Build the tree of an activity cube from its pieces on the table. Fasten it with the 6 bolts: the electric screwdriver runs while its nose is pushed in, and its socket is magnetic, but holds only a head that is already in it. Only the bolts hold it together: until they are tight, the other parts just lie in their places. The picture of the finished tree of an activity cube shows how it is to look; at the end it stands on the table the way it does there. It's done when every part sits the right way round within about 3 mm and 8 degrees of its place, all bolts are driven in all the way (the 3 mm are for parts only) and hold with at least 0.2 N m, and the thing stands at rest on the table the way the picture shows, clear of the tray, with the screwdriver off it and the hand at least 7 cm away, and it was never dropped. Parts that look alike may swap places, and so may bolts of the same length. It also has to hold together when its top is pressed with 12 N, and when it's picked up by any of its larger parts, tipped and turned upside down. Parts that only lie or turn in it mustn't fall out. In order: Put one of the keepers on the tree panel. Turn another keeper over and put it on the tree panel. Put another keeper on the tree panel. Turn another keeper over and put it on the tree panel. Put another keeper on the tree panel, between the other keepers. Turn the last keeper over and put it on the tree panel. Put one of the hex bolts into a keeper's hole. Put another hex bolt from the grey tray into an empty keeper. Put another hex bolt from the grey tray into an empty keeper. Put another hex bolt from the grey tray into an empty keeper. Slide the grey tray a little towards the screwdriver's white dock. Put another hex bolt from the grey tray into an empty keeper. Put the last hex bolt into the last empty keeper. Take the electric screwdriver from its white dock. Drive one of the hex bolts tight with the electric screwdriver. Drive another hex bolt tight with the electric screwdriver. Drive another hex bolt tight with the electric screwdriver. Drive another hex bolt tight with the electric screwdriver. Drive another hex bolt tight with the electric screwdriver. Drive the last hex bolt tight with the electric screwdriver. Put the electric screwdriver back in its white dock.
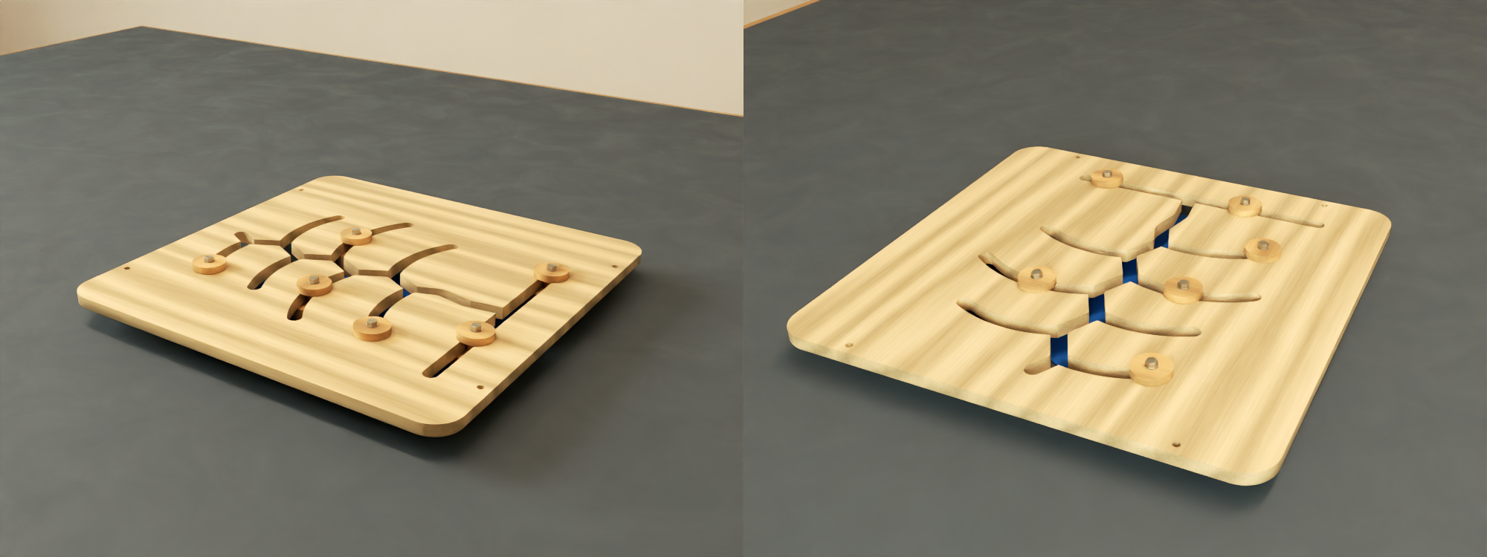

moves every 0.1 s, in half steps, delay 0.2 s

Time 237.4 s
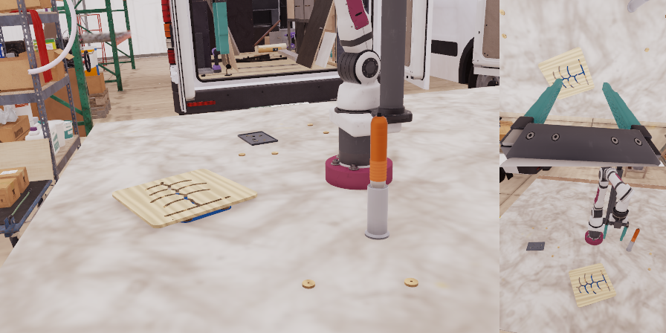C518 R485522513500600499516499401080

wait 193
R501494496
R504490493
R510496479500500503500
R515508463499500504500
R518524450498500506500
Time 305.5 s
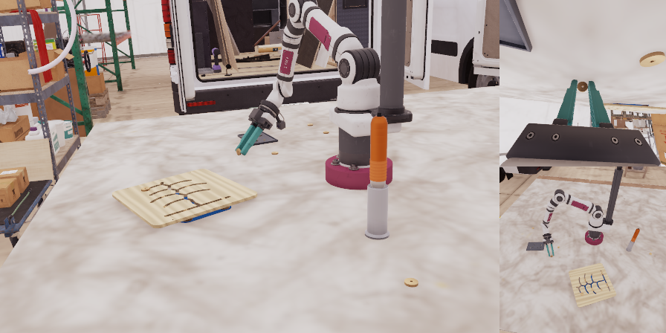C518 R486609622441570459557499418021

R501472474506500490500
R500472456509500484500
R498474441512500479500
R497474429516500474500
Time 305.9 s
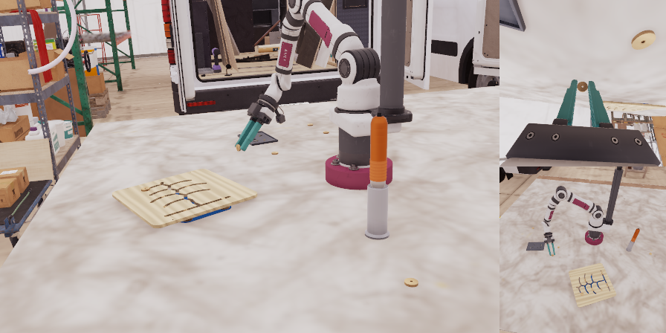C518 R486604617446576463556499417021

R496476421519500471500
R496478415517498470500
R496480415517498470500
R495484420516500472500
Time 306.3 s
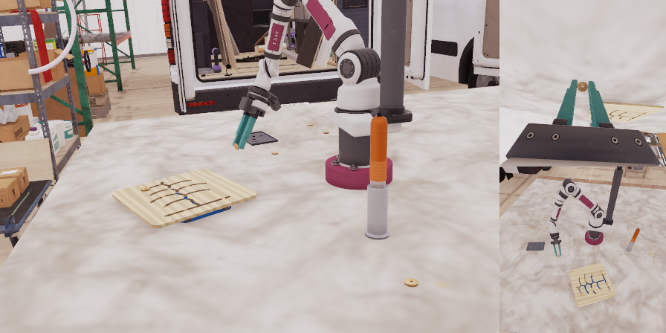C518 R485599600463590475555500417021

R494488430515500476500
R494490435514498478500
R495492438514500478500
R496492434512500476500
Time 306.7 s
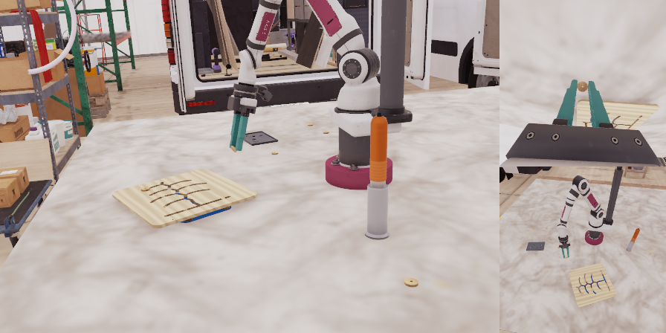C518 R484596585481597487555500417021

R497494426513500475500
R498494422516500472500
R499494418519500469500
R496496415519500469500
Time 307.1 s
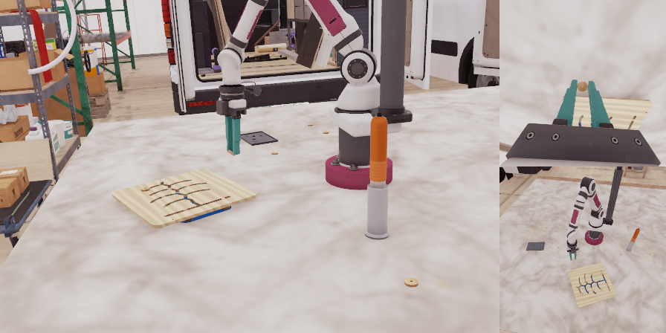C518 R484594569501600500555500416021

R493496413519500469500
R494500411517500470500
R497504411517502470500
R498506412519502469500
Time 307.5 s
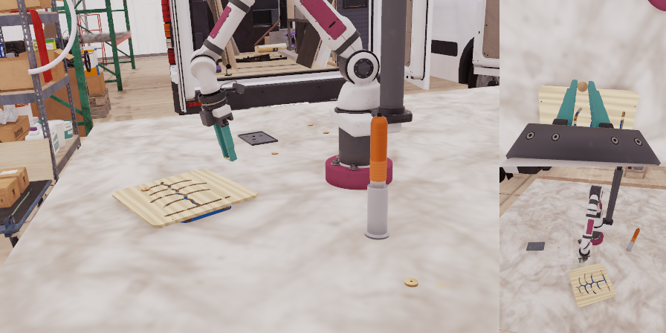C518 R482593551523596516555500416021

R498508412519500469500
R497510417516500469500
R496512424515502473500
R496516434512502476500
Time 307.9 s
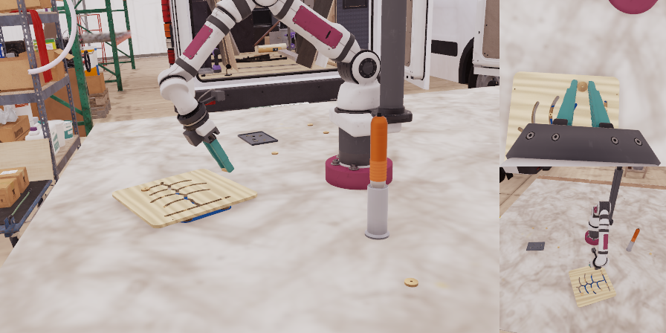C518 R481594532544585530555501416021

R498518443510502479500
R499520455507500485500
R500522466505500488500
R501522477502502491500
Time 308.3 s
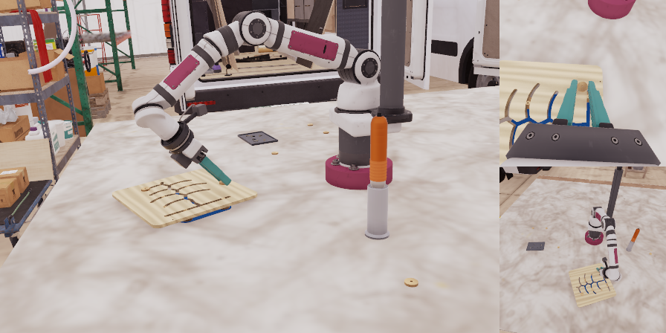C518 R480598520556574537554501416021

R500518487501502496500
R500512494
hold
hold
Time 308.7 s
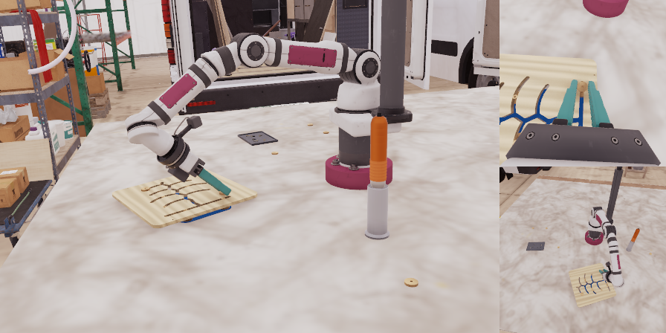C518 R480601517559571538554500416021

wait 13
R500502500
hold
R500502500
R500504500
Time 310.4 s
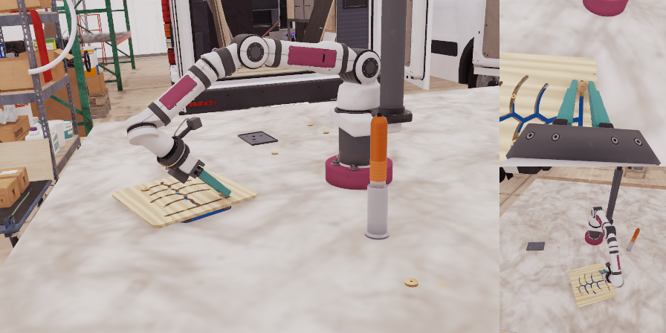C518 R480602517559571538554500416021

hold
hold
R500502500
hold
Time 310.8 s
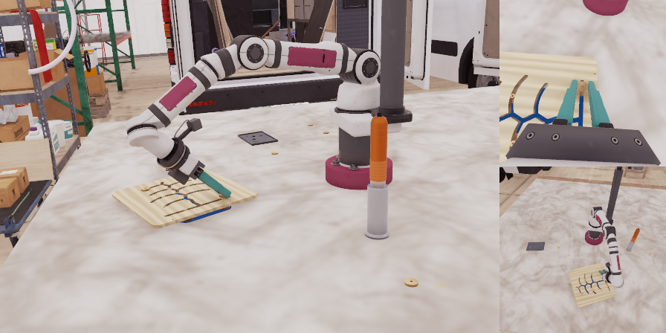C518 R480602517559571537554500416021

R500502500
R498502499
R498502499
R500502500
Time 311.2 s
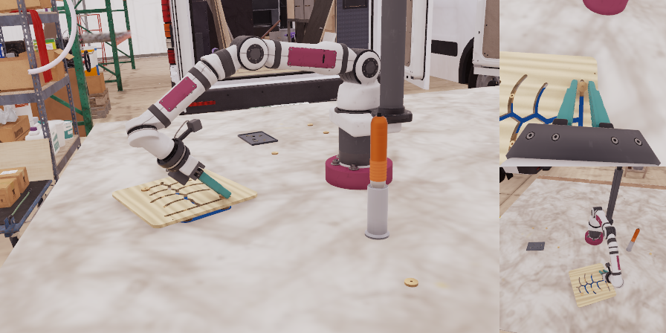C518 R480603516559571537554500416021

R500502500
R500502500
R500502500
R500502500
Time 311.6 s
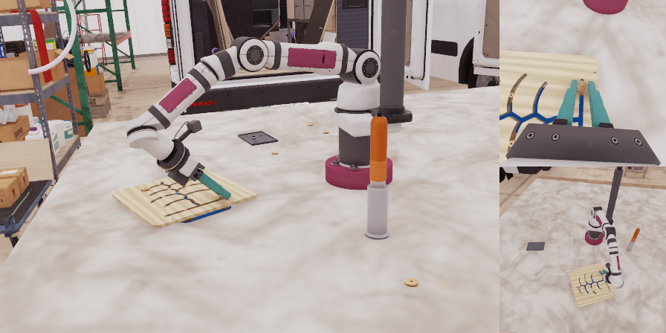C518 R480603516559571538554500416021

R500502500
R499502502
R499502502
R498502499
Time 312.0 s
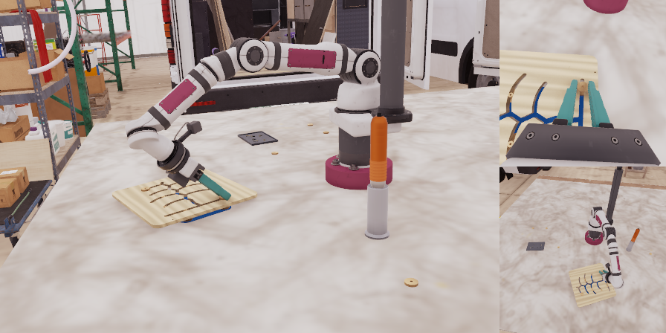C518 R480604517559571537554500416021

hold
R500500500
hold
hold
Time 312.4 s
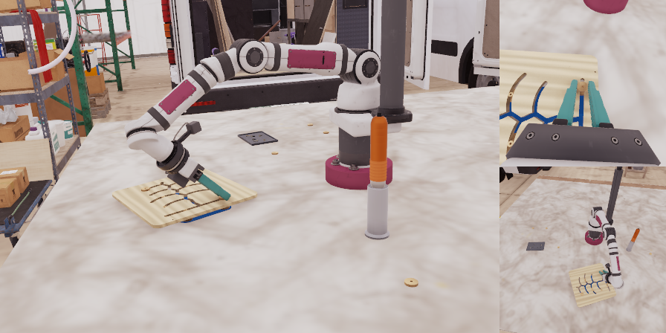C518 R480604516559571537554500416021

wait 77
R500500500500500500514
R500500500500500500511
hold
hold
hold
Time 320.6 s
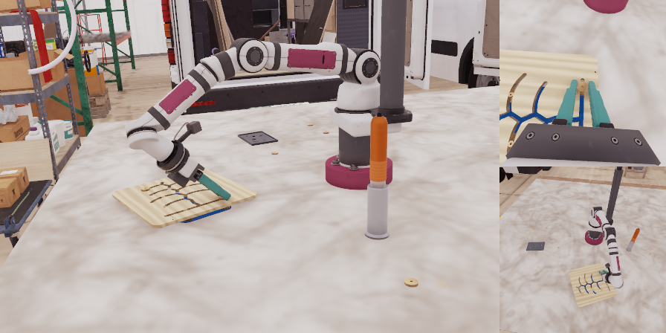C518 R480604516559572537554500416032

hold
R502496501
R503490505499502502500
R506482515499502504500
R508476528496502507500
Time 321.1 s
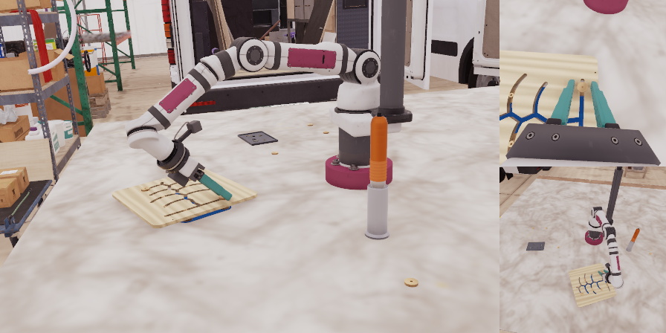C518 R480603517559572537553500415032

R512474544493506512500
R518476562489508517500
R522480576488510521504
R526484584488512524500
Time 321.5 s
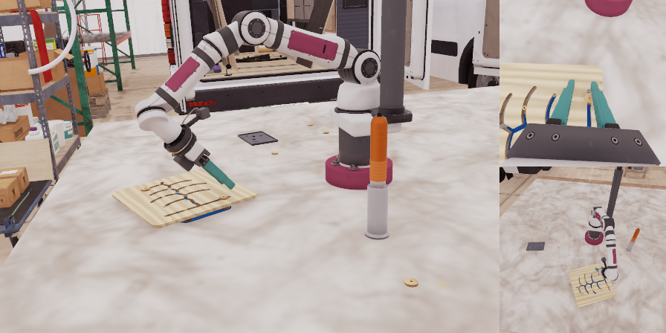C518 R484597529552580529549500413032

R529488590487512525500
R530492591488510527500
R530496591488510527500
R529498593490512528500
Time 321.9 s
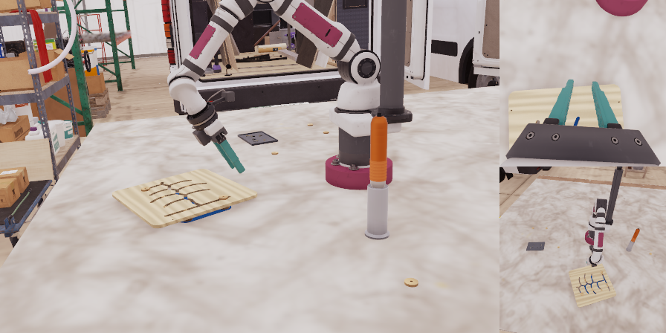C518 R489595545539591517542499409036

R528500594490512528500
R528504597490512528500
R528506600491512529500
R529506603494510529500
